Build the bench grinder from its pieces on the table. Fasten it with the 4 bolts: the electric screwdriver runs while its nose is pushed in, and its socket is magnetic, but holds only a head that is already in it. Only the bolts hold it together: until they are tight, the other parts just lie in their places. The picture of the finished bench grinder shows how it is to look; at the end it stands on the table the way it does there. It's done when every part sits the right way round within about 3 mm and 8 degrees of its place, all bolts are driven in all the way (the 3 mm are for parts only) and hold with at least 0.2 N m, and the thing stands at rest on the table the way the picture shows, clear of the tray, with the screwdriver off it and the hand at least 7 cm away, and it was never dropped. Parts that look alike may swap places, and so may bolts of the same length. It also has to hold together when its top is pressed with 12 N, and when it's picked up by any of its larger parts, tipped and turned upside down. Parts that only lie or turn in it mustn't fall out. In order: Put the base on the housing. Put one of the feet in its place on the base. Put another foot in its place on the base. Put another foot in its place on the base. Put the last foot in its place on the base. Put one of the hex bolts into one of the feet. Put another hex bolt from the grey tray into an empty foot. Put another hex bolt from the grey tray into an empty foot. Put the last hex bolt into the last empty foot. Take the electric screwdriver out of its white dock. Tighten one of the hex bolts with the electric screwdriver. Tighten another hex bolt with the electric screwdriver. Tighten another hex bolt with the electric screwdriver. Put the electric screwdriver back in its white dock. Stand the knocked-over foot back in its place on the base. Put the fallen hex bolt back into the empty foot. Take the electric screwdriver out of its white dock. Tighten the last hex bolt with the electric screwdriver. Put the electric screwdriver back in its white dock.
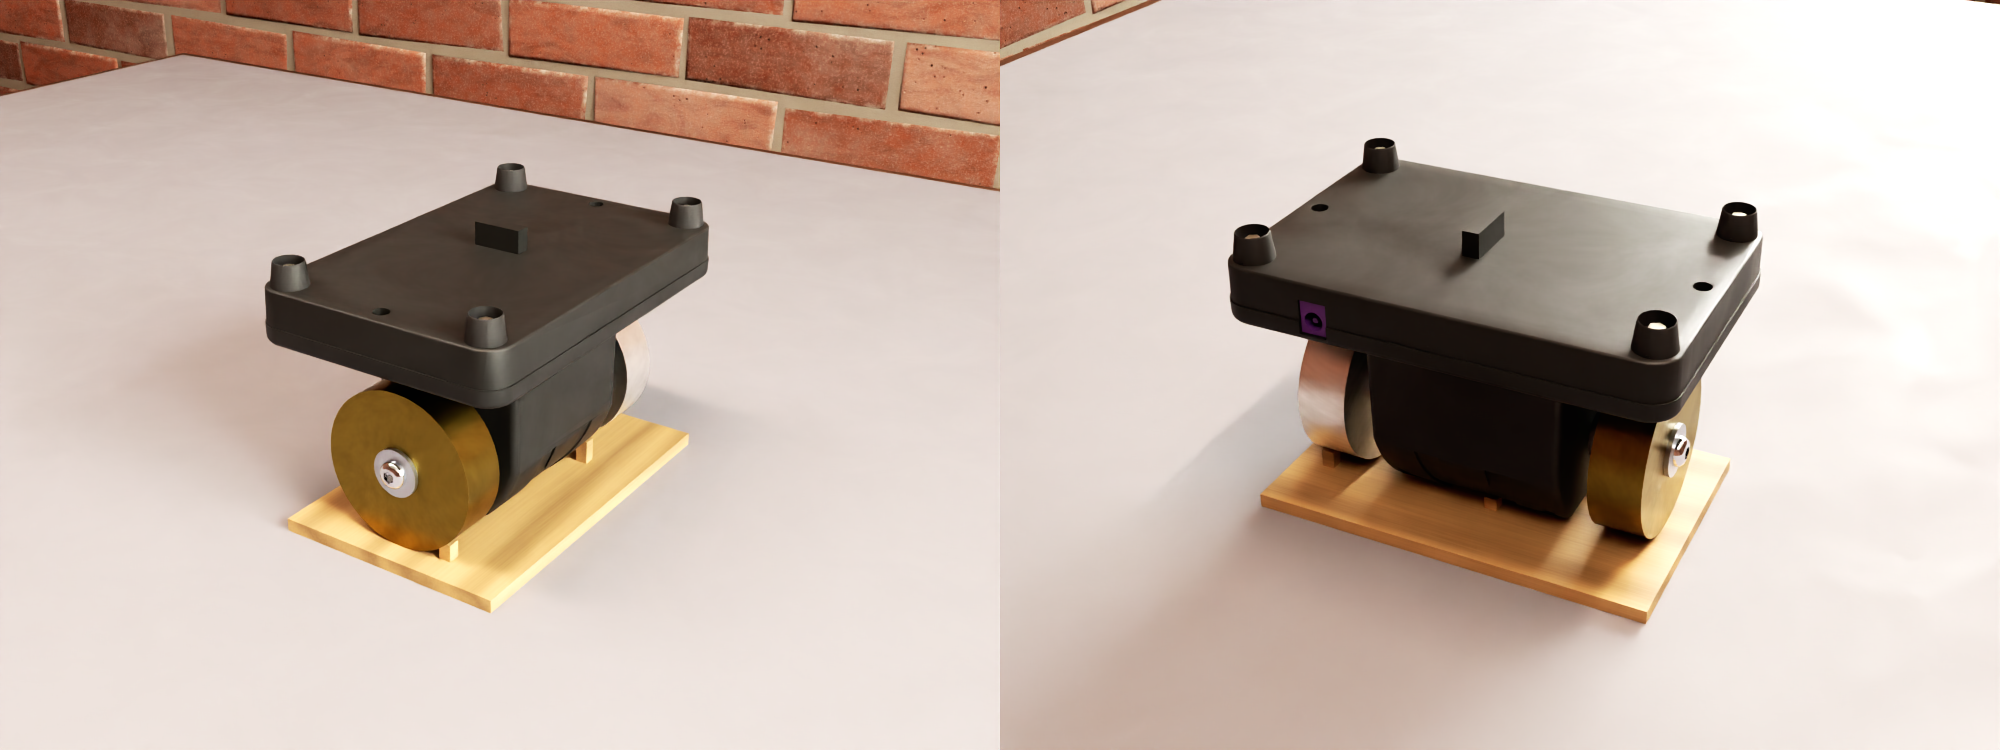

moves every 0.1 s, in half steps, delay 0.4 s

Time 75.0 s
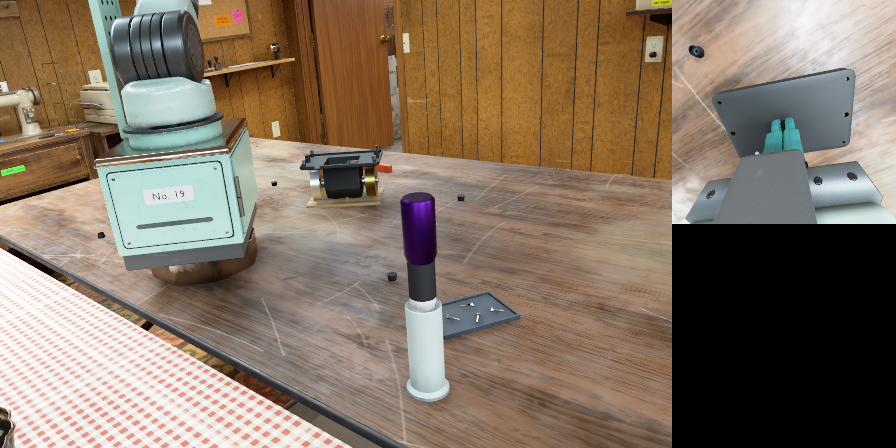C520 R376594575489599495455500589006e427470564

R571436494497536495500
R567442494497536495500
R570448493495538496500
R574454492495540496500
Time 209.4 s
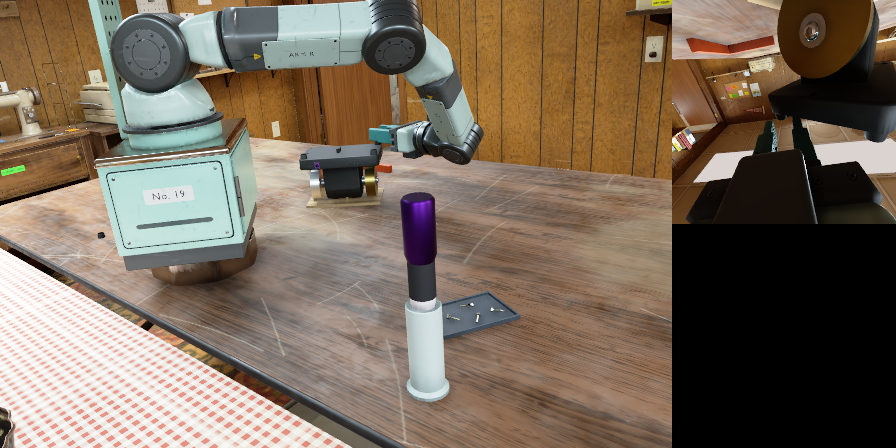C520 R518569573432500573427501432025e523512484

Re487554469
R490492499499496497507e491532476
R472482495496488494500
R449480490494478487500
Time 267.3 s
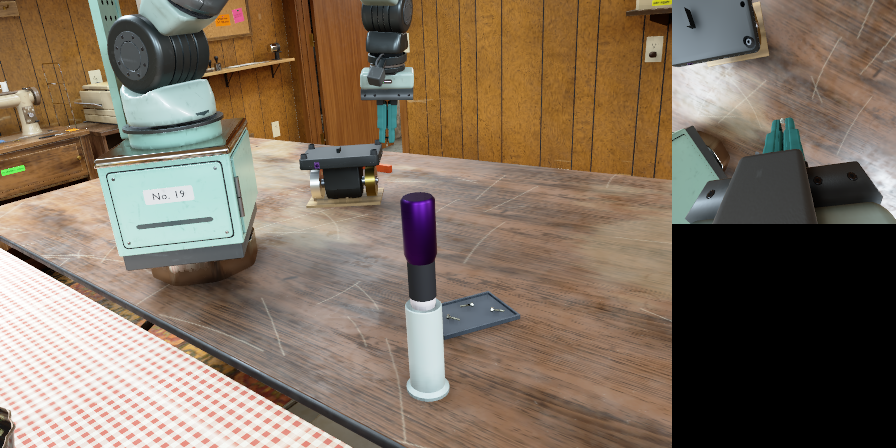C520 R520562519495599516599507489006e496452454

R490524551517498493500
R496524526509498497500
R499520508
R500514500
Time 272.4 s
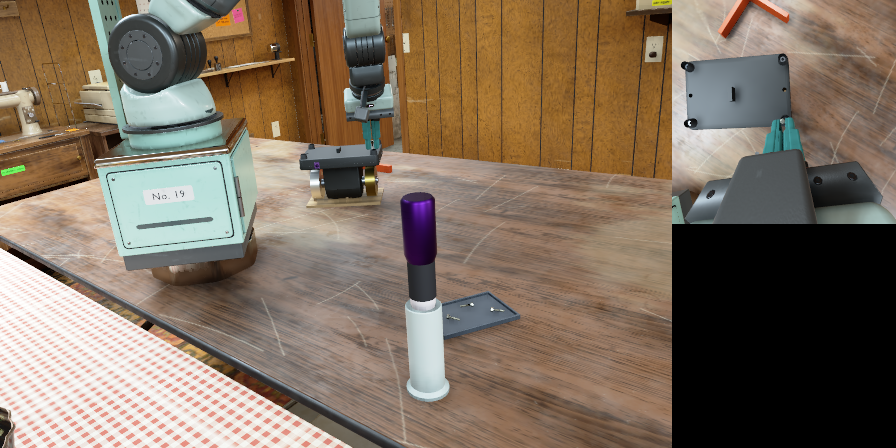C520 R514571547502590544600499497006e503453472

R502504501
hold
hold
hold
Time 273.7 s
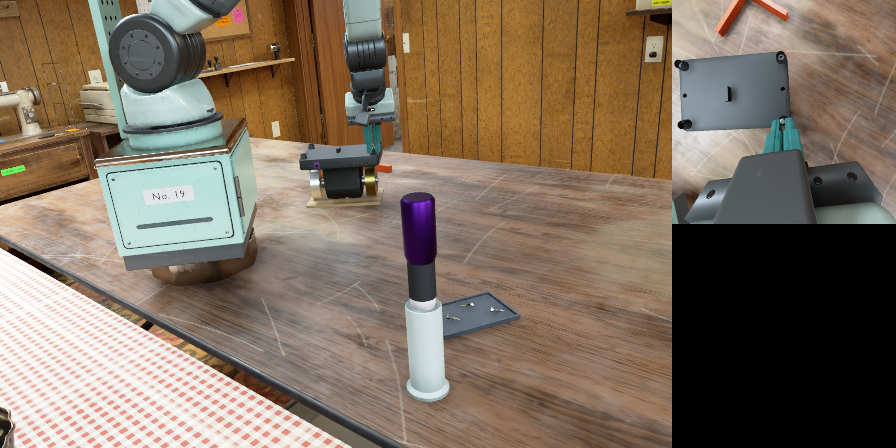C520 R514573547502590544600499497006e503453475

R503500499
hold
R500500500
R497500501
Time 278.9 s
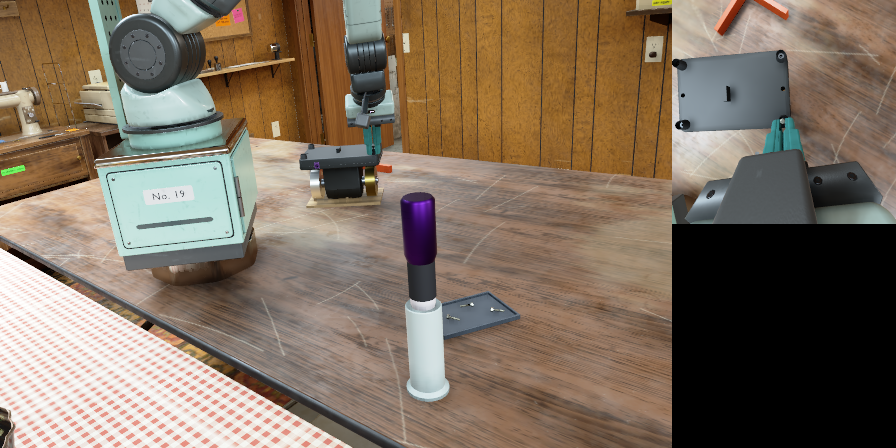C520 R514574547502590544600499497006e503453477

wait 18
R500500500500500500520
hold
hold
hold
hold
hold
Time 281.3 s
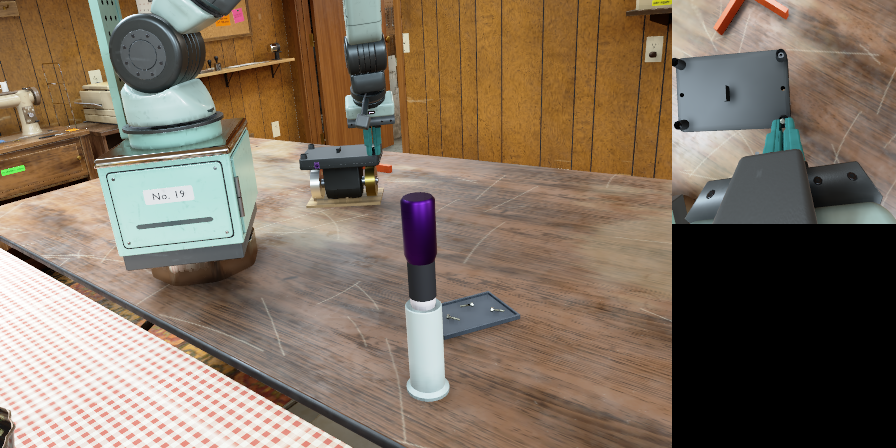C520 R514574547502590544600499497006e503453477

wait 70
R500498500
R500490500
R499482497502498501510
R495484484508492501500
R494492467513488498500
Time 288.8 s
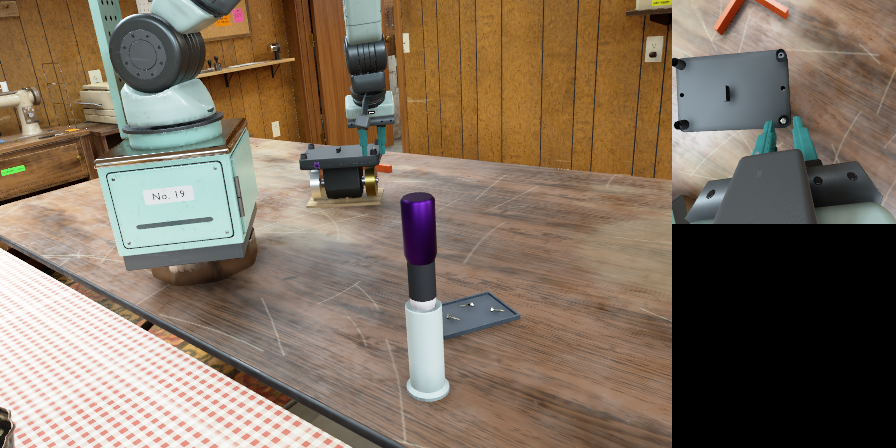C520 R514574547502590544600499497026e503453477

R499510451514488490500
R504528442513488485500e483468539
R509536434509490480500e489470566
R520540426502494475500
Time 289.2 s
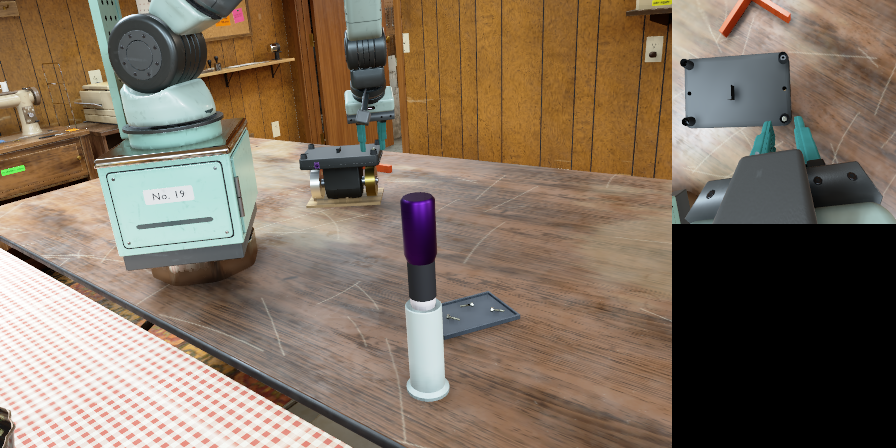C520 R514571546501589546600500499036e504455469

R529540417493498468500
R526540412487498469500
R525538409483496469500
R522538406480496470500
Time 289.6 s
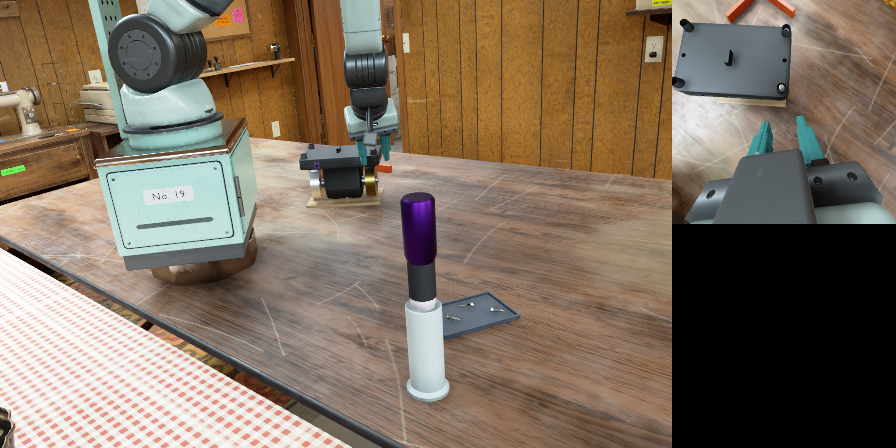C520 R514576533505584554599489508036e501452471

R519534409477496474500
R519532407473496474500
R518528405471494474500
R516524404470492476500
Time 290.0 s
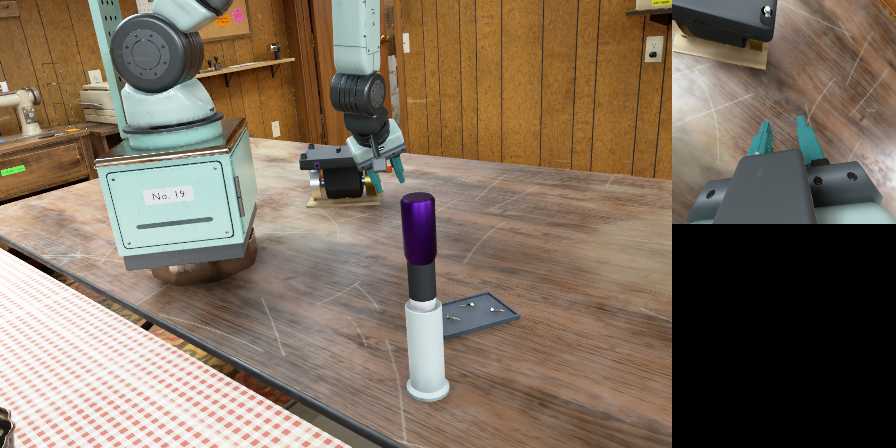C520 R520585514523584548594468512036e504454479

R514520404467492479500
R512516405464492480500
R507512408462492479500
R505508405460492481500
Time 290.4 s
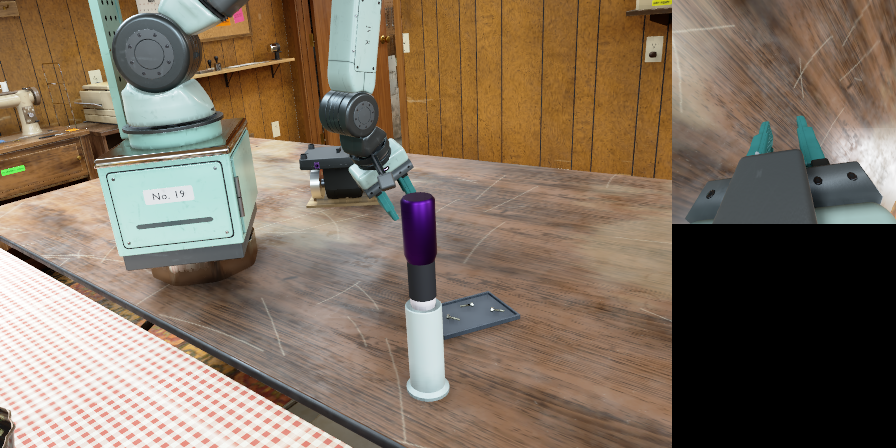C520 R525591494539586534585453523036e508460483

R503504406459490483500
R501504406457488484500
R500500408456488486500
R498494407454488487500
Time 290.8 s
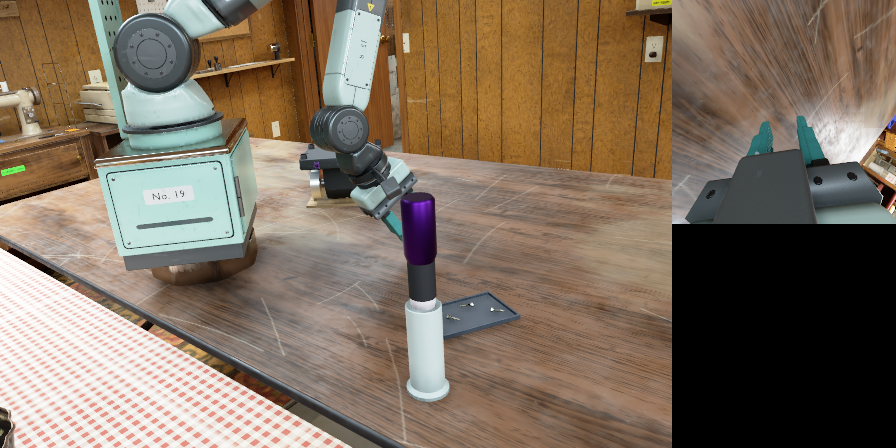C520 R528595476549585517576448539036e513468487

R498492409451488488500
R499490413451488490500
R497488413450488492500
R493486416450488492500
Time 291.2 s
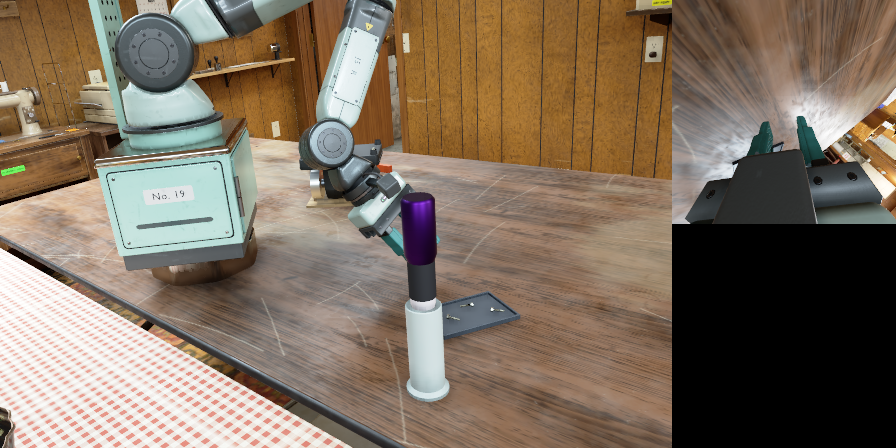C520 R528595452561579494564456563036e517479490

R495492425454488493500
R502502442465492497500
R507514460480496498500
R509520480
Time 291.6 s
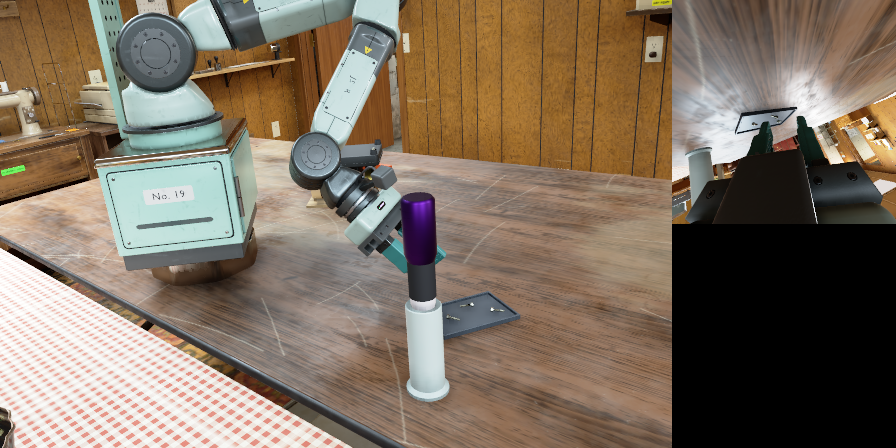C520 R528593433568568473554478581036e520493493

R507518492498500499500
hold
hold
hold
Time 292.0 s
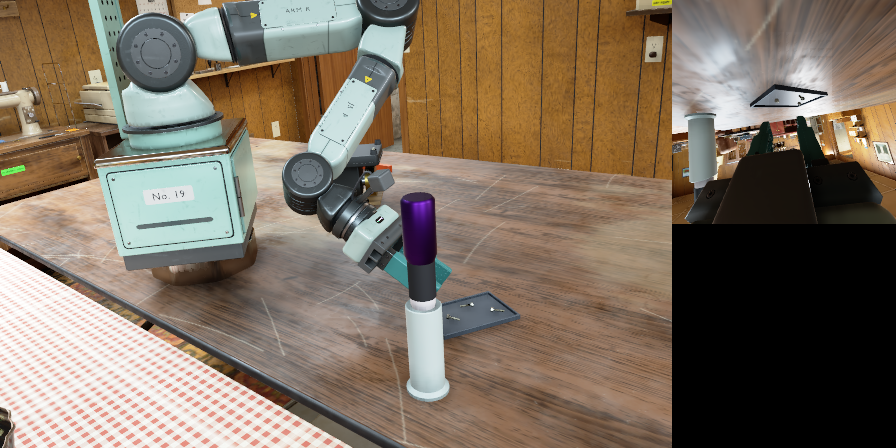C520 R529593419573557461548499588036e522507493

hold
R500502500
hold
hold
hold
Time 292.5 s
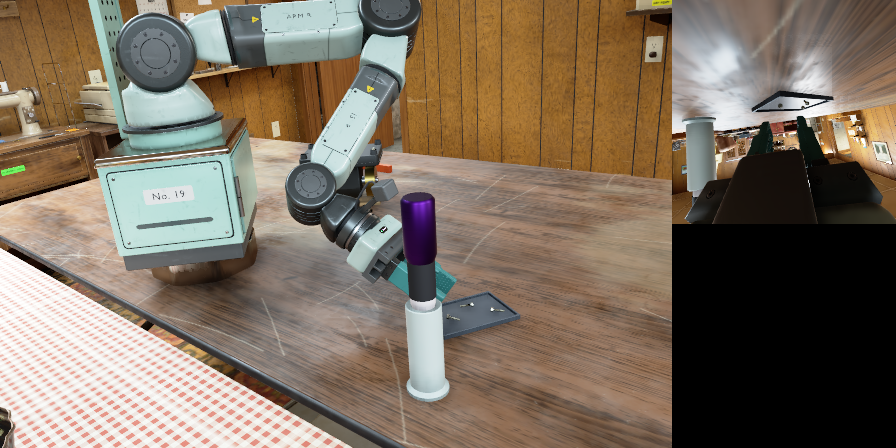C520 R529595418573556461548500588036e522510493

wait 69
R500500500500500500475
hold
R503502499
R505506497
R505508497
R505510497500502500500
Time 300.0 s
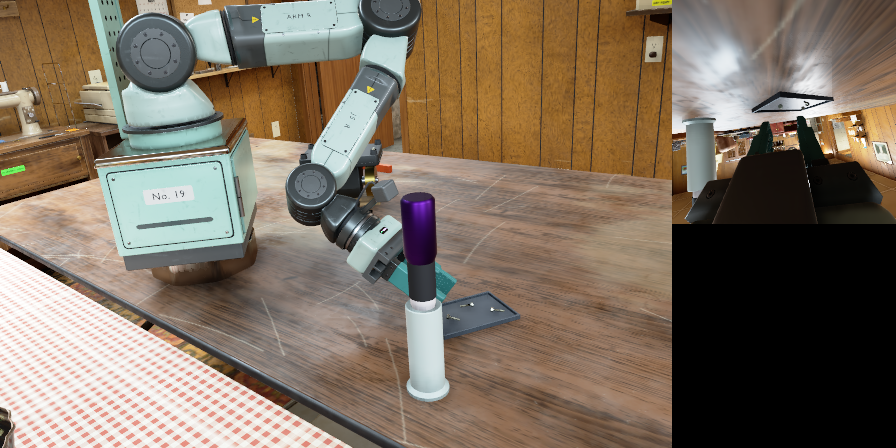C520 R529595418573556461548500588036e522510493

R508512496
R507512498
R503514497
R501512498500502500500
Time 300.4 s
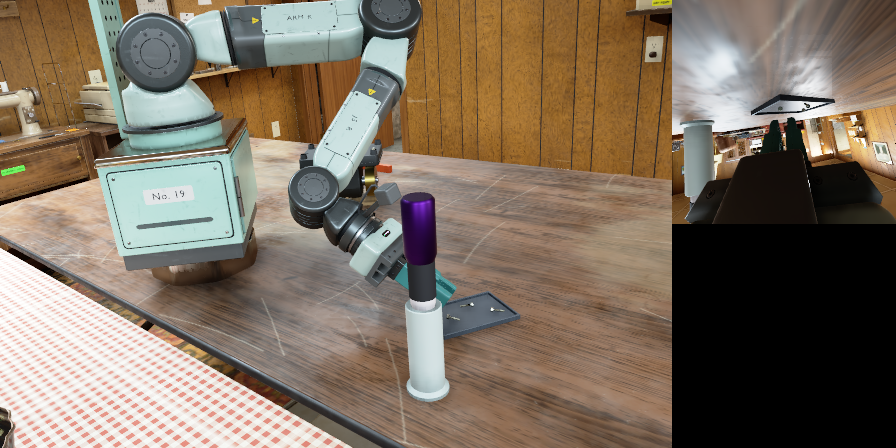C520 R530596418573556461548500588011e522510492

R501510498
R500508500
R501506498
hold
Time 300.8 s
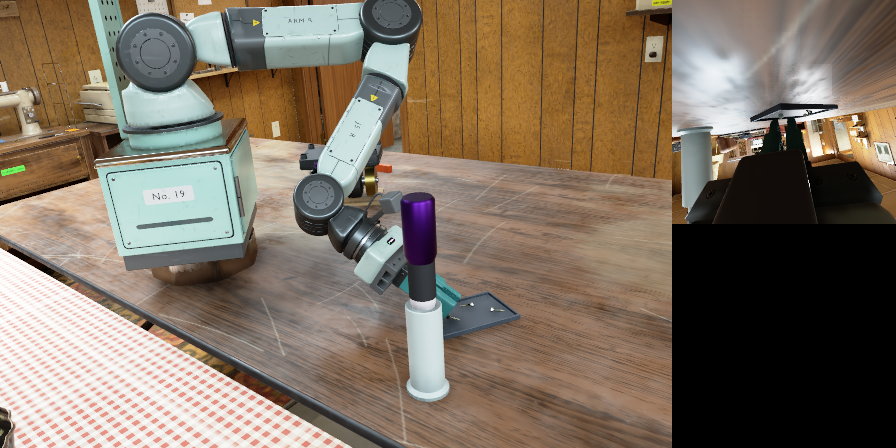C520 R531600417573556460549500587011e522512492

hold
hold
hold
hold
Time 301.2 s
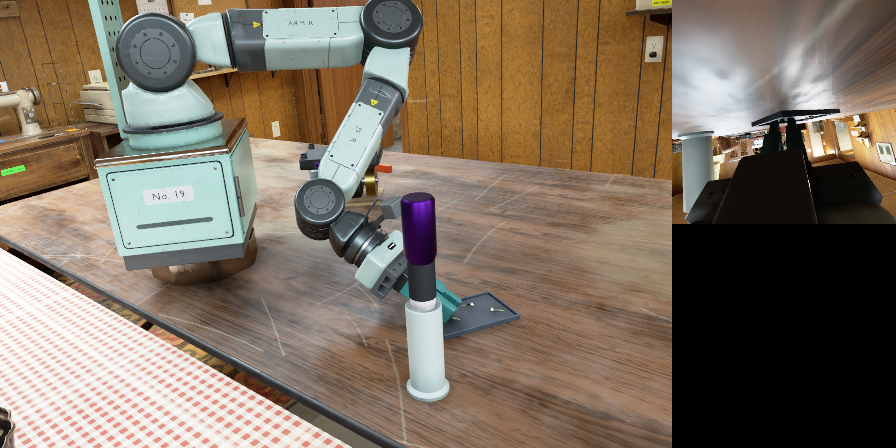C520 R532601417572556459549500587011e522514492

hold
hold
hold
hold
hold
hold
hold
R500500500500500500489
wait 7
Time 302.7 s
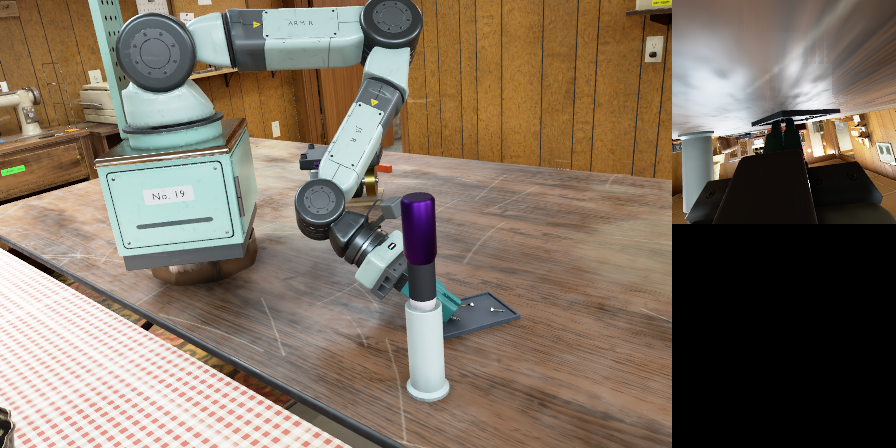C520 R532601417572556459549500587006e522514492

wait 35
R497496501
R497486501
R498474508499500502500
R500462521501500504500e498452518
R510462541506500508500
R528470564510500516500
R539476580510500520500
R540480584510500520500
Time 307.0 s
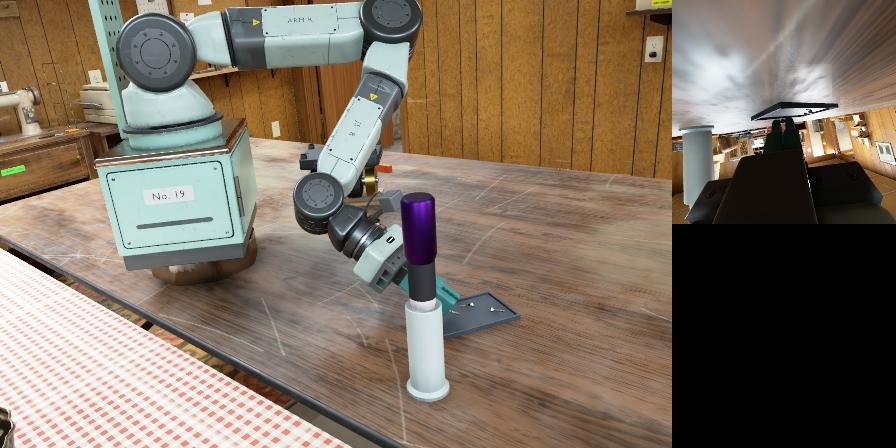C520 R531598418572556459549500587006e522511493

R541480587512500521500
R543482589512500523500
R538482590512500523500
R532482588512500521500e458414505
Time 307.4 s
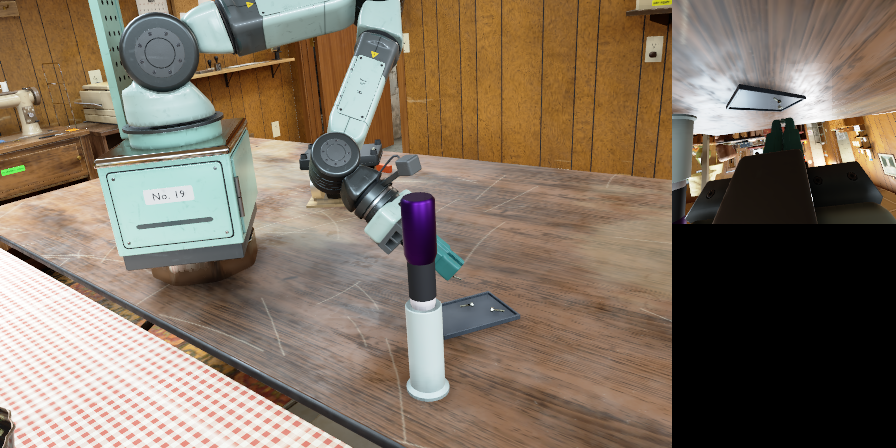C520 R536591430566565463549500587006e518493505

R528480589512502523500
R523480591512502523500
R521482593512500521500
R515482595514500521500
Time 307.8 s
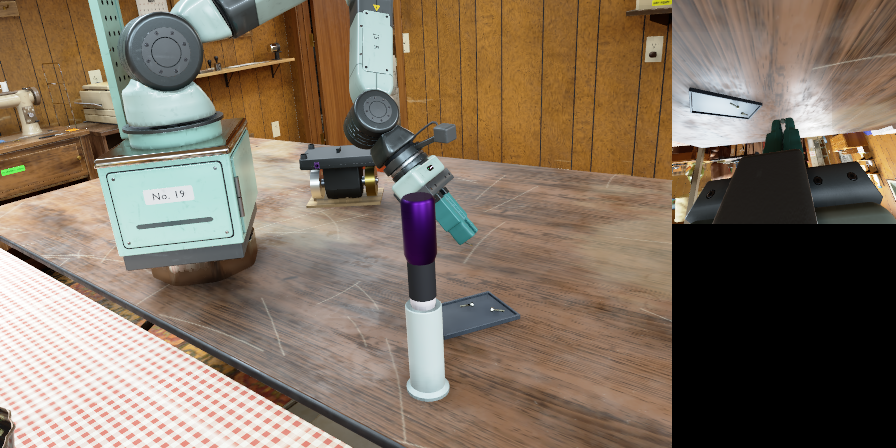C520 R545587450554578469549501587006e509474515

R508482593512500521500
R507480595512500523500
R504480592512500523500
R502480593512500521500
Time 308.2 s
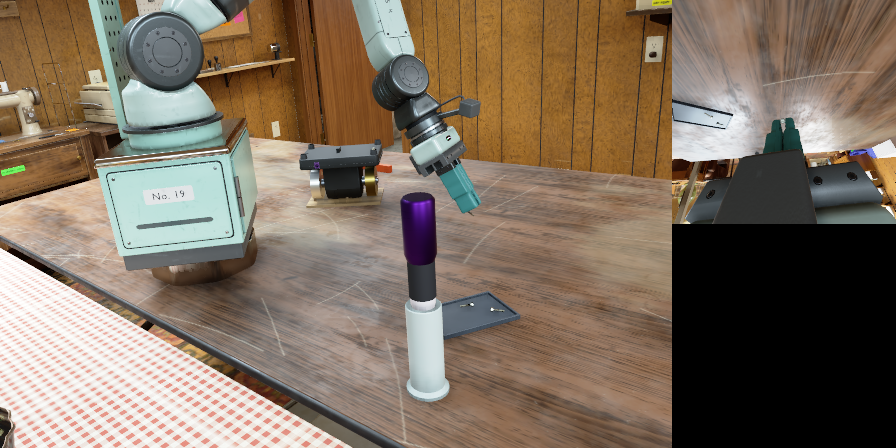C520 R550583468542587475549501587006e501459513

R495482595512500521500
R486488594512502521500e504500489
R482488595514502521500
R482488595514500523500
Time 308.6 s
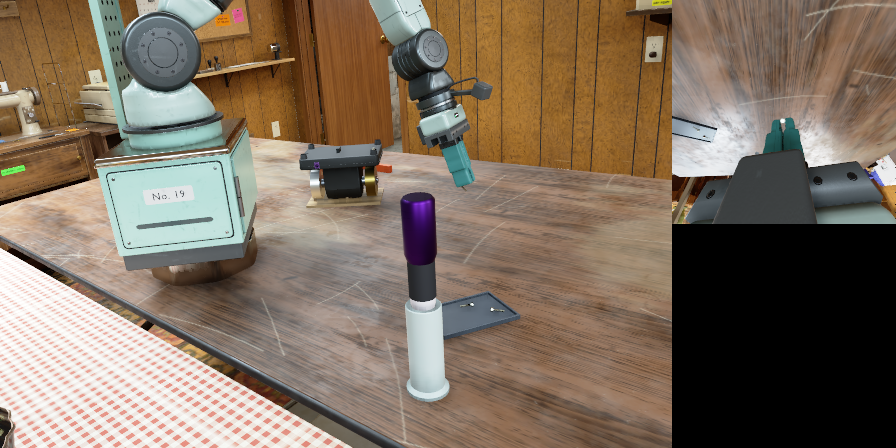C520 R551578491526595483549502587006e497451504

R480486594512500523500e508512509
R476488593512500521500
R471486591512500521500
R466484586512500521500
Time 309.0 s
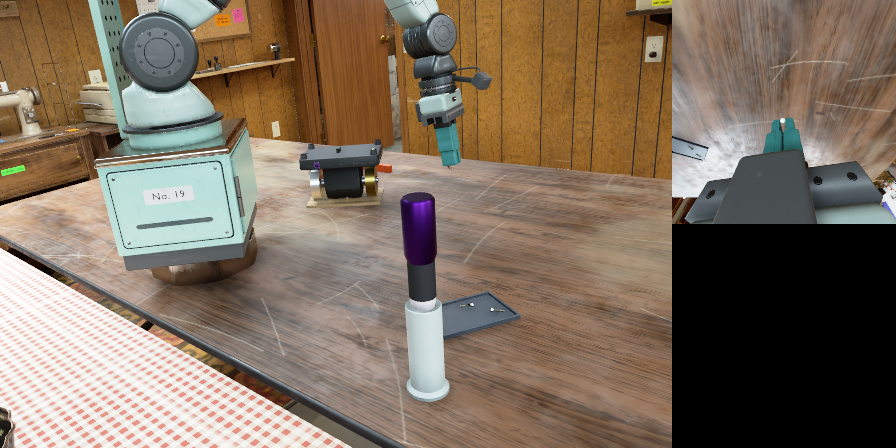C520 R549575512510599492550502587006e498450501

R462484584512500521500
R457484587512500521500
R455486582510500520500
R449486580512500521500
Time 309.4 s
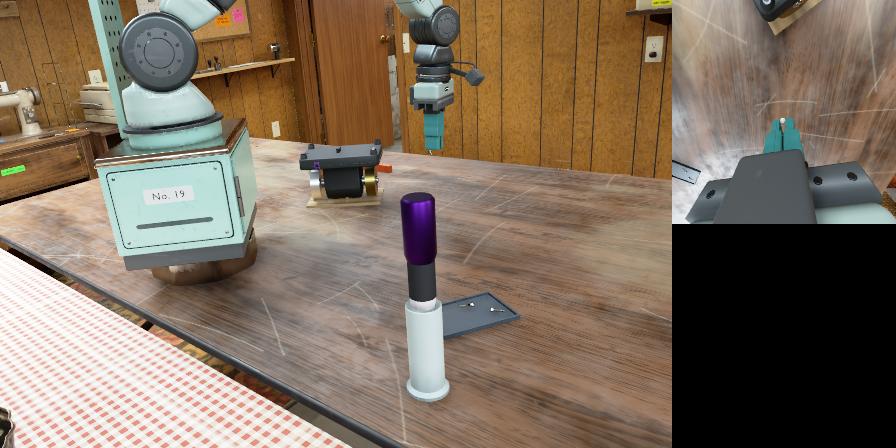C520 R543571532494600501549502587006e500453503

R448486578512502521500
R448484576512502523500e504516520
R453490569510500520500
R463504555508500513500
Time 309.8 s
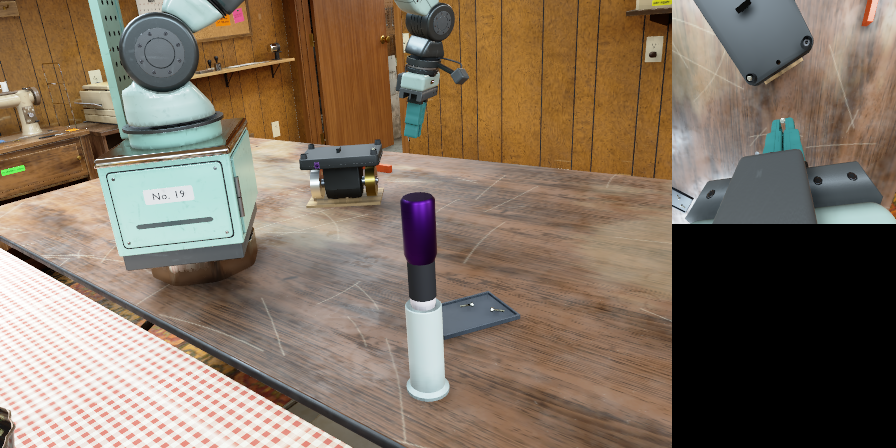C520 R534568551478597509549503587006e501456506

R478516535506500508500
R491520514
R499516502
R500508500
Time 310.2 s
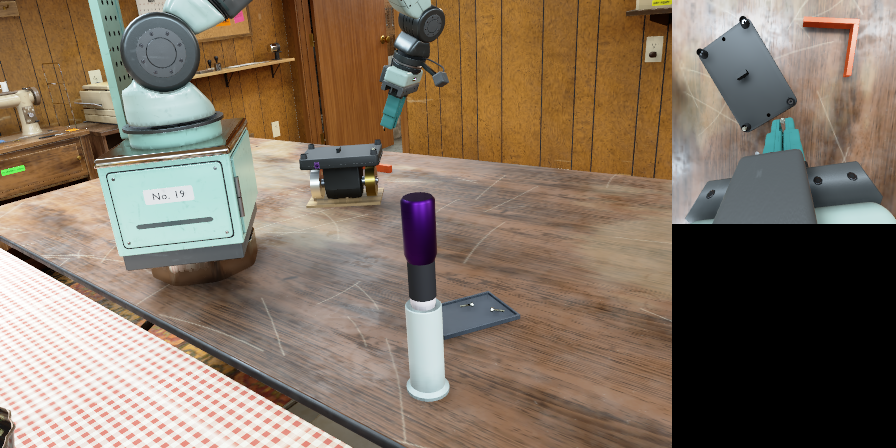C520 R523565567464592517549503587006e502459510

hold
hold
hold
hold
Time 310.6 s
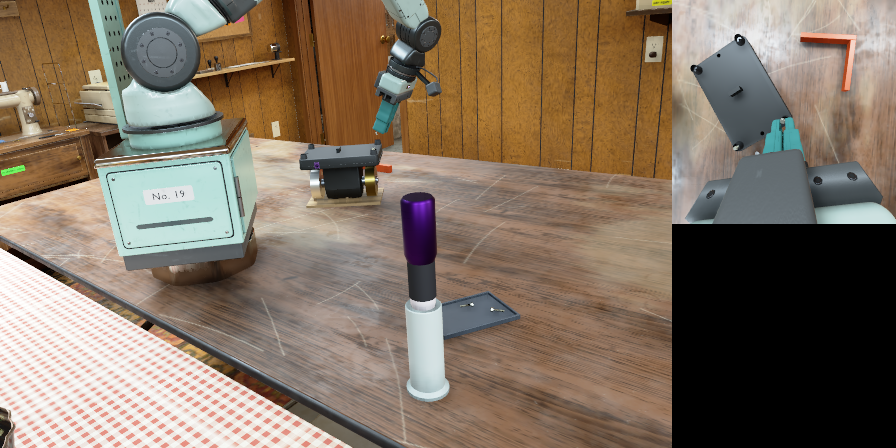C520 R520568571460590519548503587006e504463512

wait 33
R500502500
R501504498
R503508499
R502510501
R500510500
R500510500
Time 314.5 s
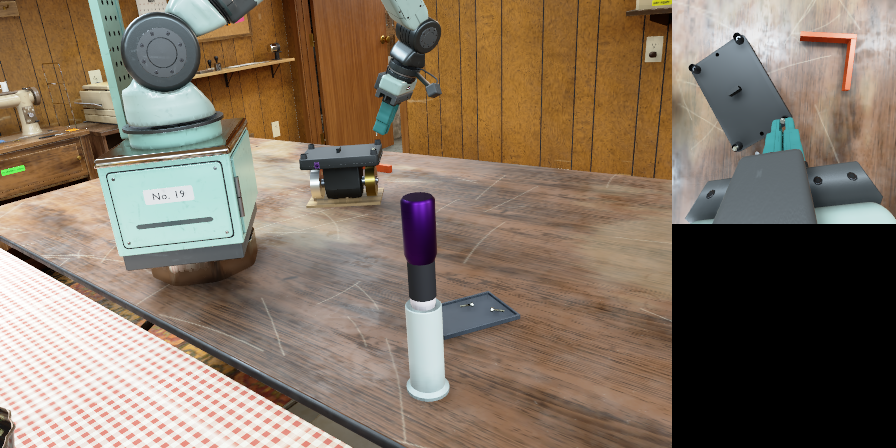C520 R520569571461590519548503587006e504463512

R500510500
R500506500
R501504498
R500504500
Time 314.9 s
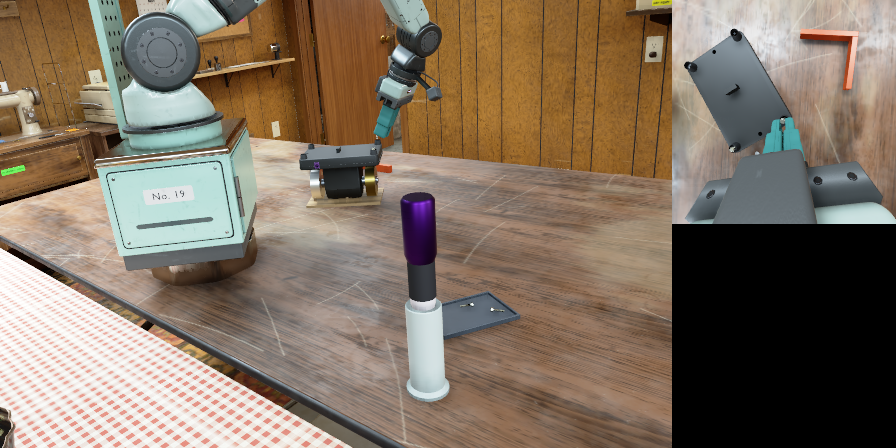C520 R520571571460590519548503587006e505464512

R500504500
hold
R499502502
hold
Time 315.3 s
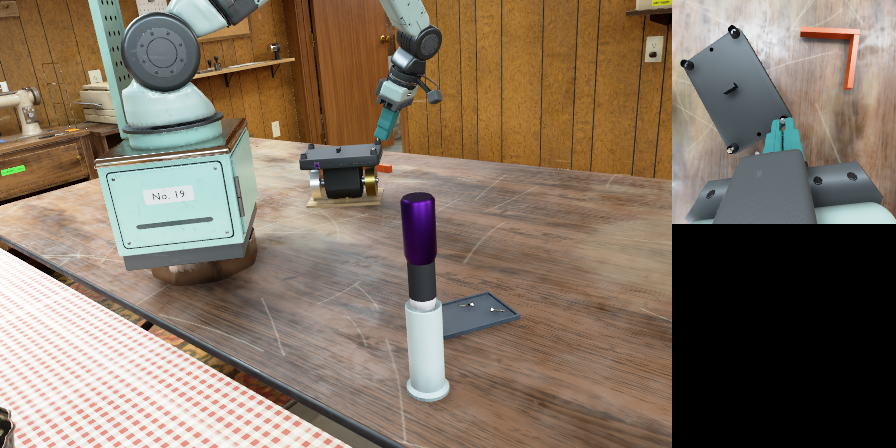C520 R520572571461590519549503587006e505465513

hold
hold
hold
R501500498
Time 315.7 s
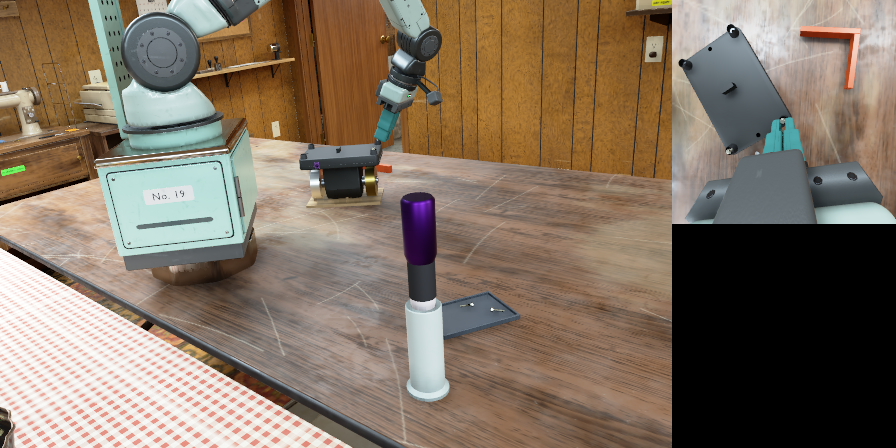C520 R520573571461590519549503587006e505466513

hold
R501500498
hold
R500502500
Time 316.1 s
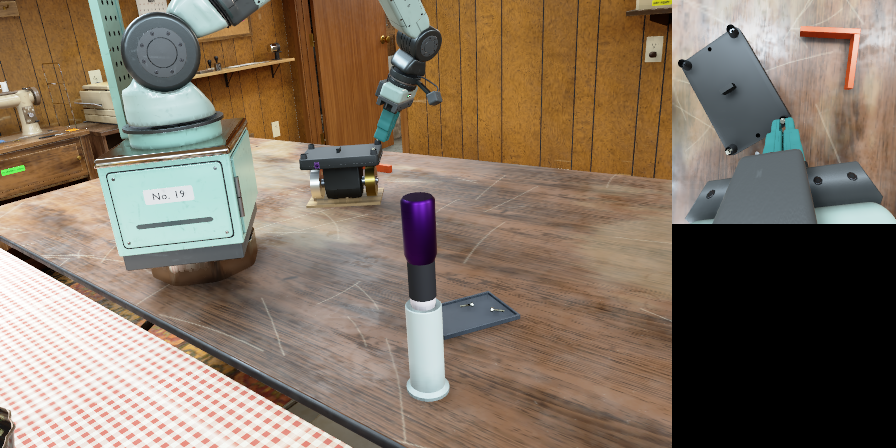C520 R520573571461590519549503587006e505466513

R499502502
hold
hold
hold
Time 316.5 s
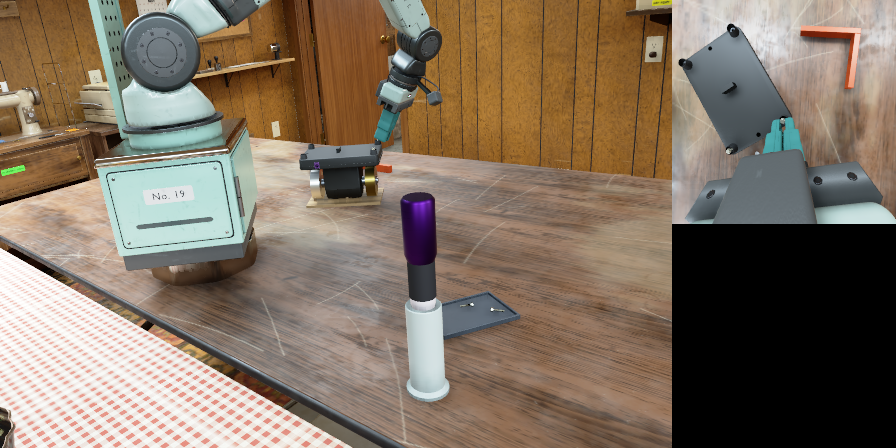C520 R520573571461590519549503587006e505466513

R498500499
hold
R498500499
hold
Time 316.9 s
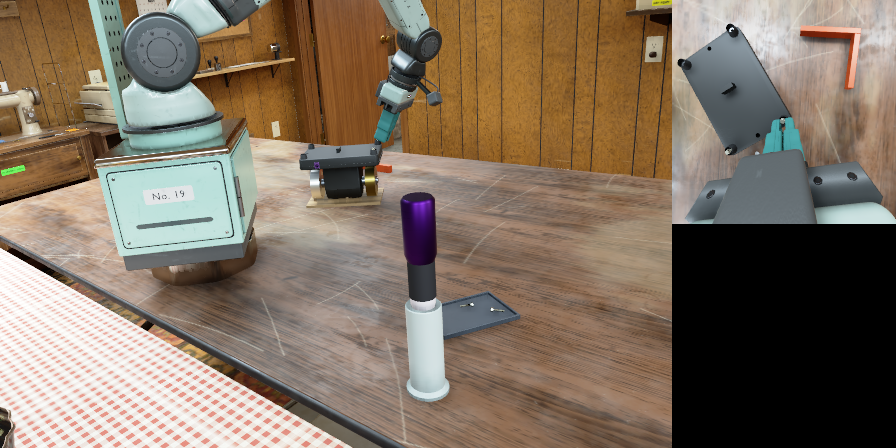C520 R520573571461590519549503587006e505466513

hold
hold
hold
hold
hold
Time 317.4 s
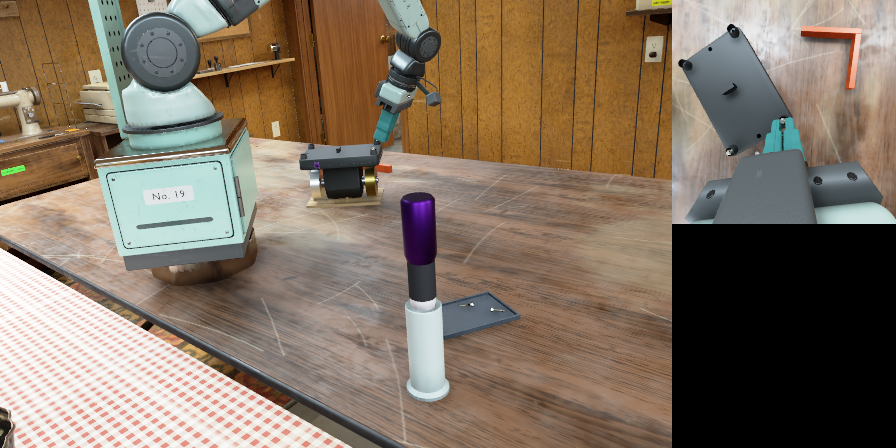C520 R520573571461590519549503587006e505466513

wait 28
R502500501
R501502503
hold
R500502500
hold
R500502500
hold
R500502500
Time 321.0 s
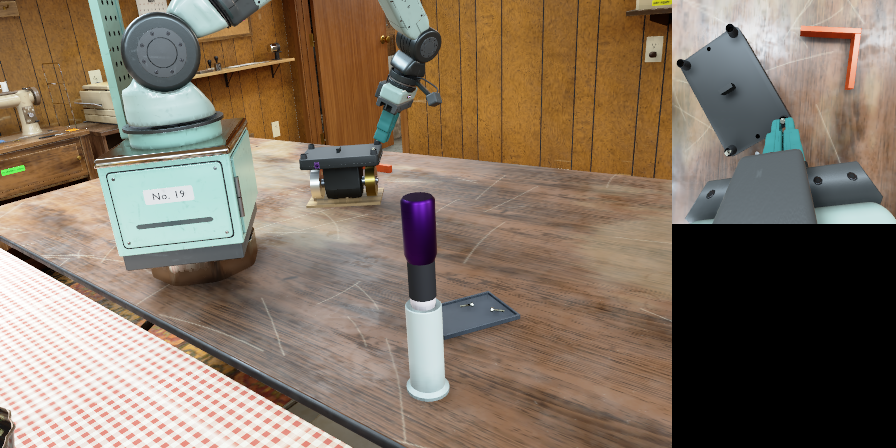C520 R520574572461590519548503587006e505466513

hold
hold
hold
hold
hold
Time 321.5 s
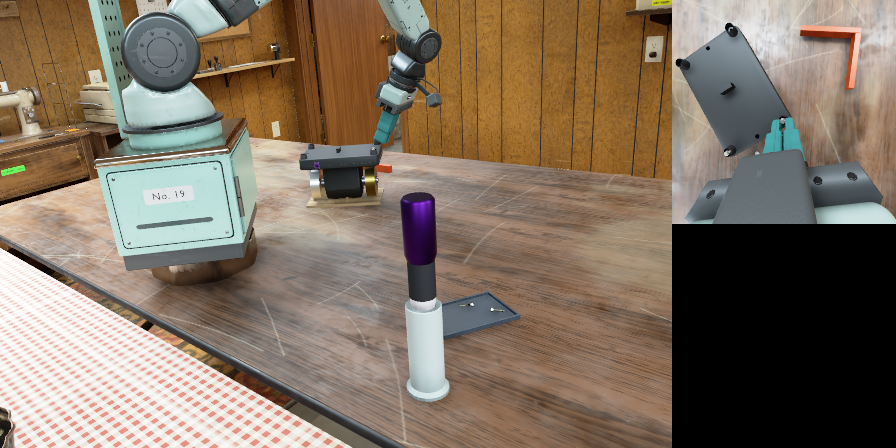C520 R520574571461590519548503587006e506466513

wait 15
R500500500500500500520
hold
hold
hold
hold
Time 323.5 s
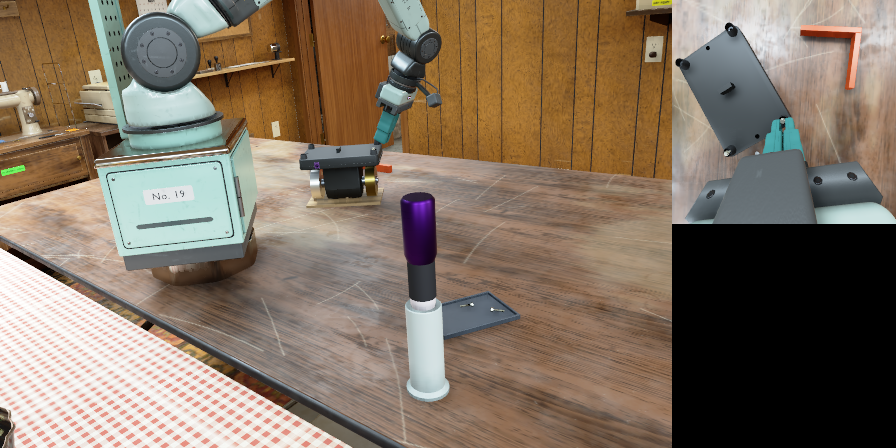C520 R520574571461590519549503587006e506466513

hold
hold
hold
hold
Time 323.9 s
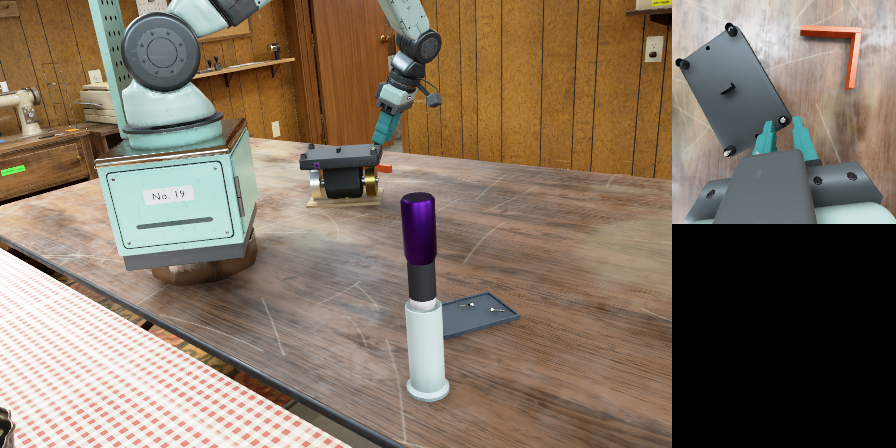C520 R520574571461590519549503587026e506466513

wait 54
R500492500
R501482498500500500510
R503478484497500495500
R507478466495498490500
R509492440491496482500
R512506416489496475500
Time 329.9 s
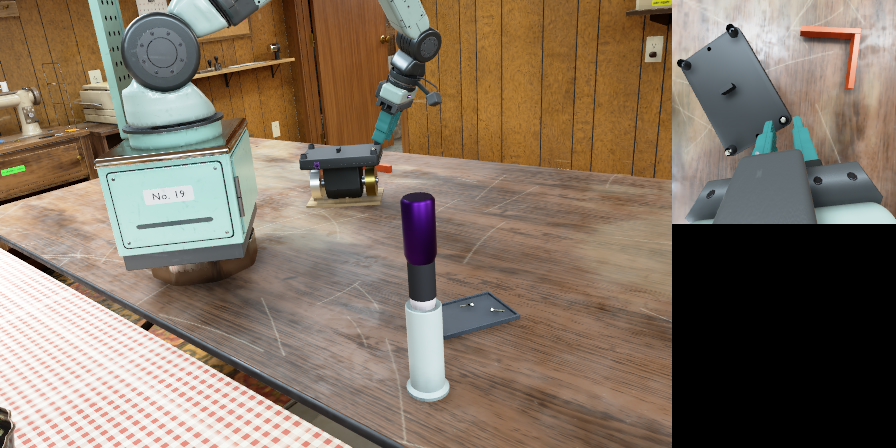C520 R520573571461590519548503587026e505466513

R512512403488496473500
R512514399486496472500
R511514401487494475500e469462492
R513514401488494477500
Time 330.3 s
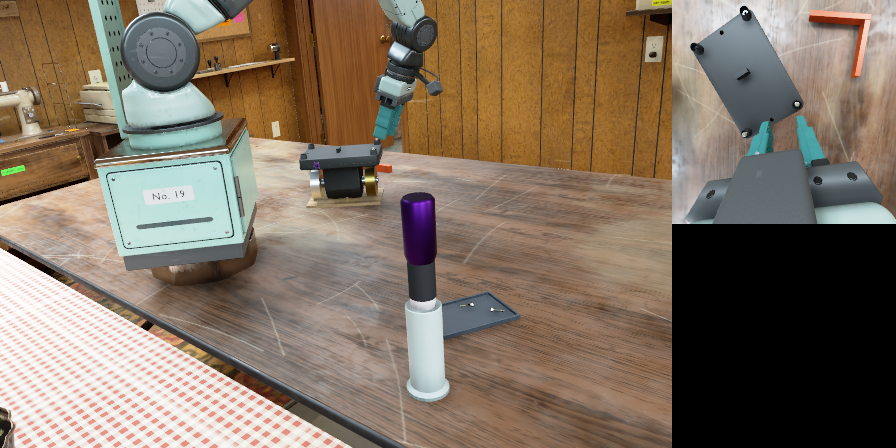C520 R522570562470594514547502588036e502459510

R515514402490496480500
R517514402493496483500
R516514404495494488500
R515514402494496492500
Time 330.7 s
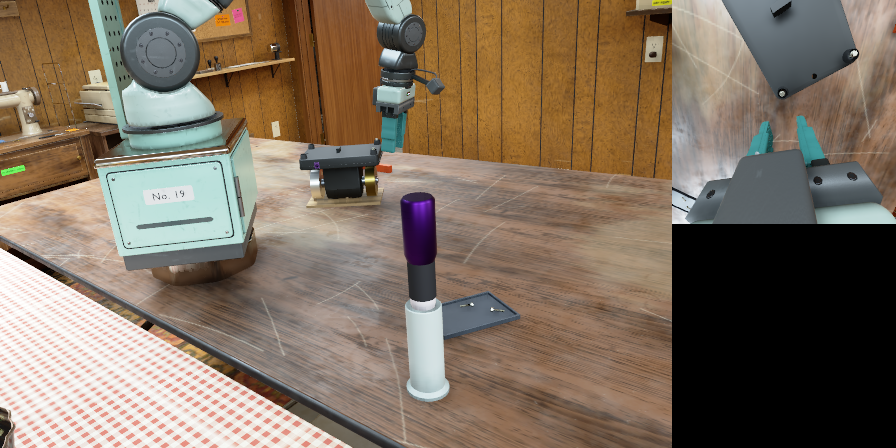C520 R525573540488599505544501590036e496450506

R515514400496496492500
R517514402496494492500
R515514402496496492500
R514512399497496491500
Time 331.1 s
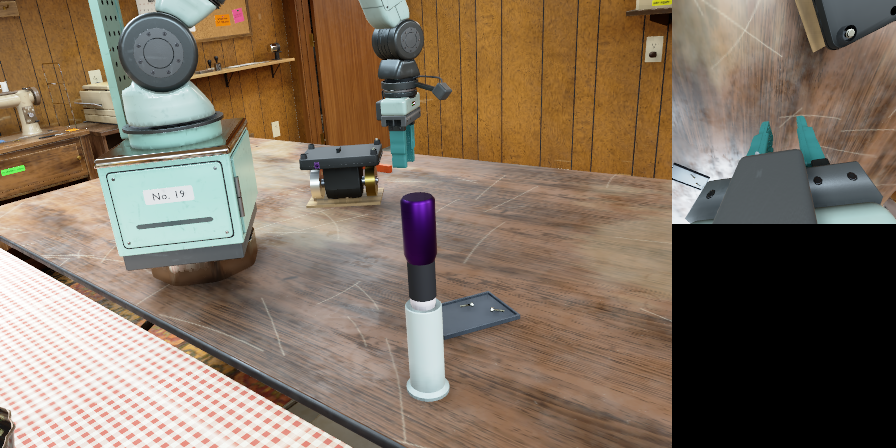C520 R528576521499600500541500591036e494446500

R513512401495496488500
R512514399494496487500
R513514401494494487500
R513514401494494486500
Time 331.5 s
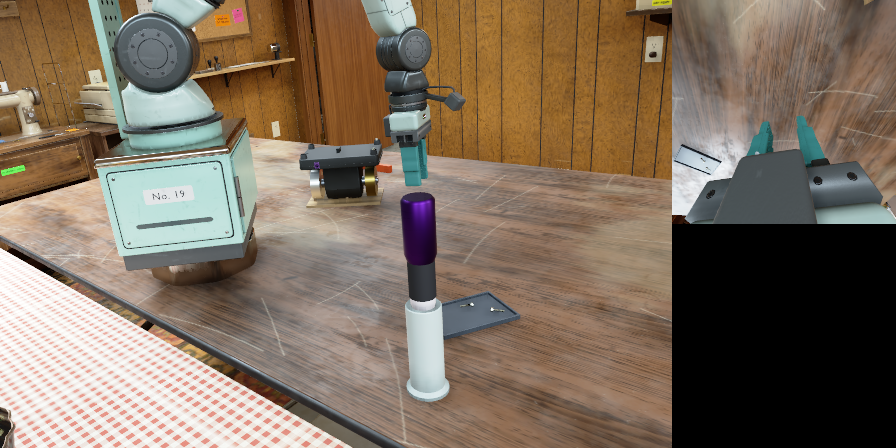C520 R532579497505600498538500592036e497446490

R513512401493496481500
R512512403491496476500e514516490
R512512405491496470500
R514512399489496463500e530538503
